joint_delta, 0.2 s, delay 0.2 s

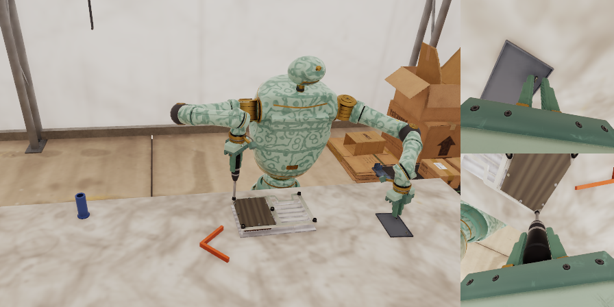R joints 125 78 -94 129 -120 124 -38, 394 -337 206, 0 0 -100, 72 -70 0, 34. L joints 90 53 -86 92 -138 105 -158, 553 335 32, 1 12 -99, -25 96 11, 14. Torso joints 211. Base. Camera 1696 -625 1013, -86 17 -49, 17 98 4

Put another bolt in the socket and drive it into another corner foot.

R495501500502500494505466
